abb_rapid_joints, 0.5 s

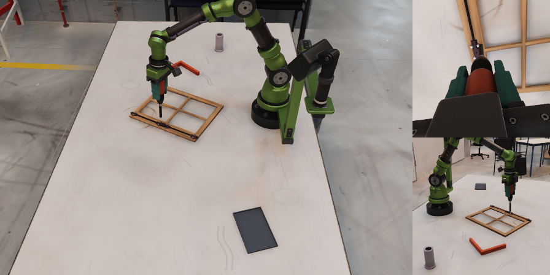R joints -7 23 -1 95 -17 68 14, 443 58 150, 6 3 -100, -44 -89 -6, 37. Camera 219 1229 1043, 3 -72 -69, -100 -4 -1
MoveAbsJ [-7.3,23.1,-0.6,95.2,-17.0,68.4,13.6], vmax, fine, tool0;
g_MoveTo 37.2;

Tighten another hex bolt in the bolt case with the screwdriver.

MoveAbsJ [-8.4,26.6,-1.1,89.5,-20.5,75.3,12.9], vmax, fine, tool0;
g_MoveTo 0.0;
